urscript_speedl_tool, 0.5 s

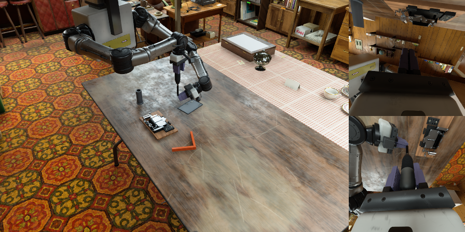R 8 747 1377, -2 100 1, -63 0 -78, 32. L 15 943 1388, -88 39 -27, 29 1 -96, 2. Base. Camera 1083, -1 62 79, 100 2 0

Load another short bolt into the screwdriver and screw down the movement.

speedl(in_tool([0.000, 0.000, 0.000, 0.00, 0.00, 0.00]), a=5) # right
rq_move(255) # right
speedl(in_tool([0.001, 0.000, 0.000, 0.00, 0.00, 0.00]), a=5) # left
rq_move(209) # left
set_base([0.000, 0.000, 0.000])
